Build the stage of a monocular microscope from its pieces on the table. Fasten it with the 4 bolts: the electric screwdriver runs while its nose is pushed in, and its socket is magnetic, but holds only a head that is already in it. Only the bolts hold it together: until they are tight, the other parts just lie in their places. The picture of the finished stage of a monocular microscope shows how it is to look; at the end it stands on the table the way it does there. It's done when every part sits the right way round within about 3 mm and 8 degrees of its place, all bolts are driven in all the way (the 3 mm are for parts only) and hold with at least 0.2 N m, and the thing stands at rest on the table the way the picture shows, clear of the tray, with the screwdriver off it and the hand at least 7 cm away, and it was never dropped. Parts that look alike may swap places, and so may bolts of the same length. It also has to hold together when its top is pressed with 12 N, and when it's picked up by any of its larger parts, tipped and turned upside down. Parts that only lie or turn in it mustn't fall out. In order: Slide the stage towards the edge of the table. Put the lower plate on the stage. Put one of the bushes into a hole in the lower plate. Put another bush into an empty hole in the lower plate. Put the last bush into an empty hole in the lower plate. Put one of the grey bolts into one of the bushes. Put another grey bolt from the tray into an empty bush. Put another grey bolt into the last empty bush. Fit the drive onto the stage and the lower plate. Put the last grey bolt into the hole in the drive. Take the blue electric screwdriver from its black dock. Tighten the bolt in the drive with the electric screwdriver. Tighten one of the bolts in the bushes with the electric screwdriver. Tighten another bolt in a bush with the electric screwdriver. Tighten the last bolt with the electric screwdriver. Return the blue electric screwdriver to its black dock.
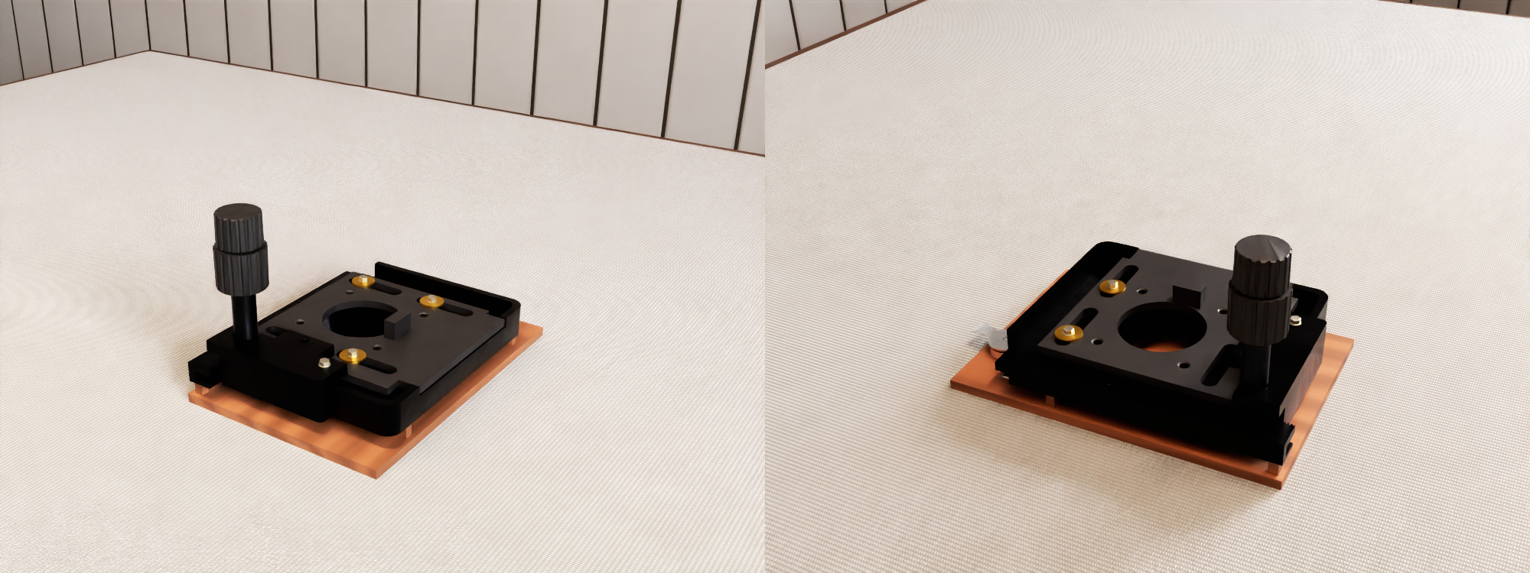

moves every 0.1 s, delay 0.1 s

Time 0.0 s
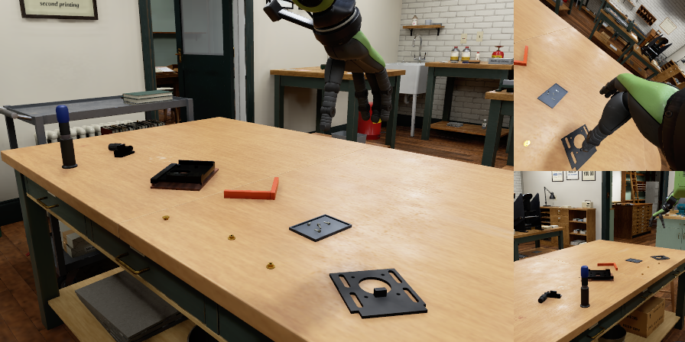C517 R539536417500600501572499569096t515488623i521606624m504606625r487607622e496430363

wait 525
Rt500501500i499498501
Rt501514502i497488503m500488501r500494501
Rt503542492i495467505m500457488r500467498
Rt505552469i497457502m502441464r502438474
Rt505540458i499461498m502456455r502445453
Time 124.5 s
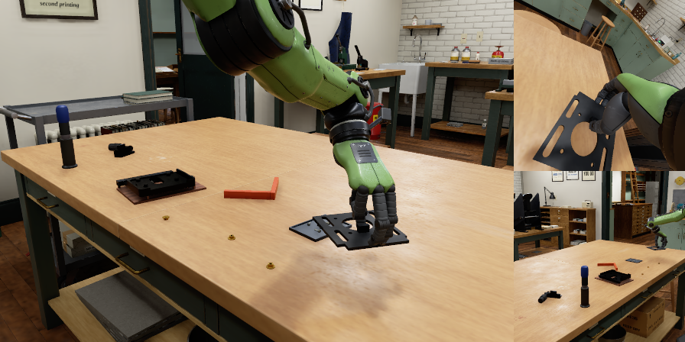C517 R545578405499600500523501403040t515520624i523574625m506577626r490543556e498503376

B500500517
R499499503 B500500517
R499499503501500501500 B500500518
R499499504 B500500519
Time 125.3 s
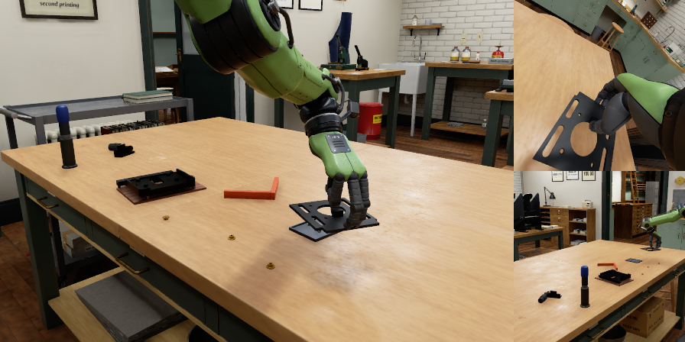C517 R537578421498600501534501406040t515520624i523574625m506577625r490543556e495503386

R499499502501499500500 B500500522
R499499503m500482493 B500500523
Rt503530491 B500500523
R498499503 B500500524
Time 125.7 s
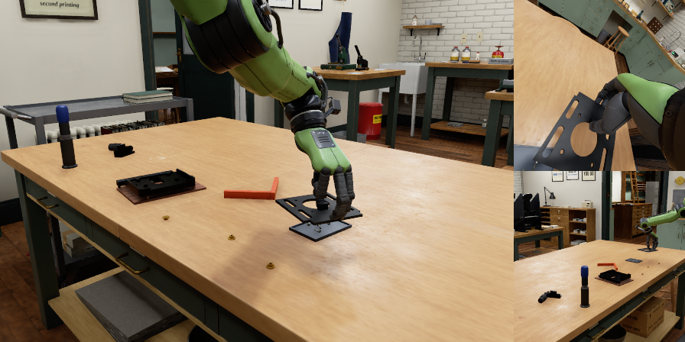C517 R532578430498600501541502409040t515520625i523574625m506576625r490543556e492503391

B500500524
B500500525
R499499502 B500500525
B500500525
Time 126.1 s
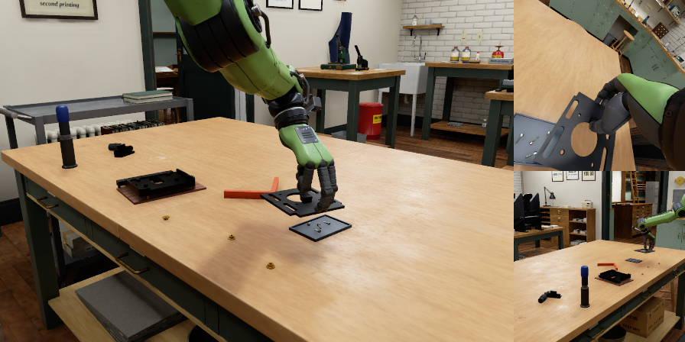C517 R526578438498600501548502412040t515520625i524574625m506576625r490543556e489503398

B500500525
B500500525
R498499502501500501500 B500500526
B500500526
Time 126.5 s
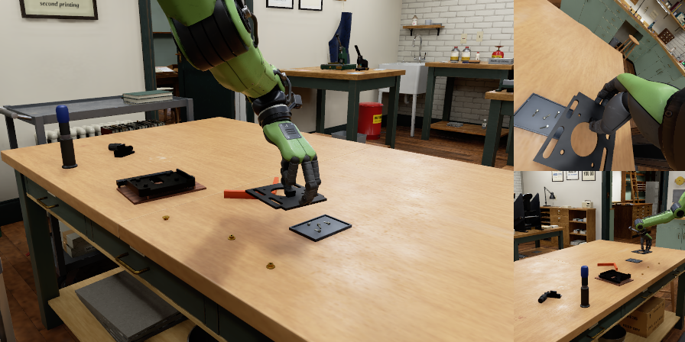C517 R519578447497600501554502416040t515520625i524574625m506576625r490543556e485503403

B500500526
B500500525
B500500526
B500500526
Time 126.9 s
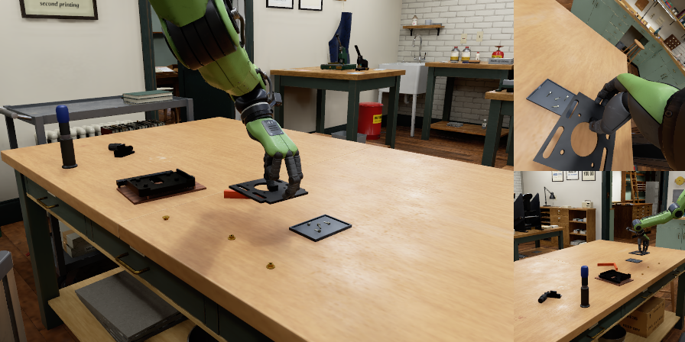C517 R511578455497600501560502420040t515520625i524574625m506576625r490543556e481503409

B500500526
B500500525
B500500525
R500499500 B500500525
